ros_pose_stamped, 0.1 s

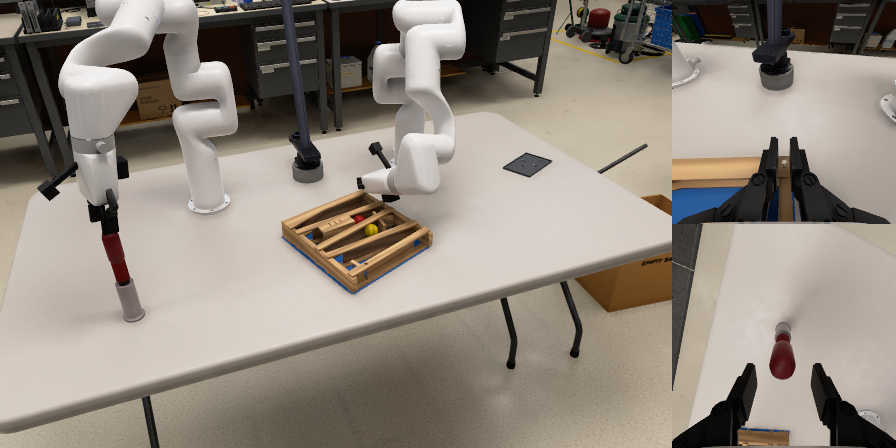R 501 -567 261, 5 -13 -99, -93 -37 0, 58. L 262 99 87, -88 -26 -40, -28 96 -3, 12. Camera 1566 -414 833, -81 26 -53, 33 94 -4
right_pose: {position: {x: 0.5009, y: -0.5666, z: 0.2615}, orientation: {x: 0.826, y: -0.559, z: 0.058, w: 0.042}}
right_gripper: {position: 0.0581}
left_pose: {position: {x: 0.2618, y: 0.0991, z: 0.0873}, orientation: {x: 0.108, y: -0.828, z: 0.088, w: 0.543}}
left_gripper: {position: 0.0121}

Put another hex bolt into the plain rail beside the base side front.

left_pose: {position: {x: 0.2711, y: 0.1016, z: 0.0988}, orientation: {x: 0.110, y: -0.841, z: 0.086, w: 0.522}}
